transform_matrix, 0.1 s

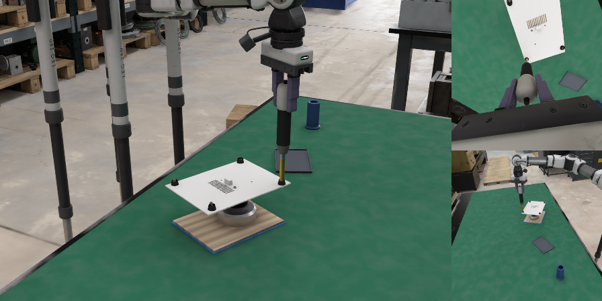R 738 -393 284, 0 1 -100, -87 50 0, 35. Base. Camera 1157 -1437 670, -43 81 -40, 88 47 -1
matrix: -0.496 -0.868 0.003 0.738 -0.868 0.496 0.007 -0.393 -0.008 0.001 -1.000 0.284; gripper: 0.035
base: 0.000 0.000 0.000

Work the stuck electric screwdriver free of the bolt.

matrix: -0.496 -0.868 -0.001 0.738 -0.868 0.496 -0.001 -0.393 0.001 0.000 -1.000 0.284; gripper: 0.025
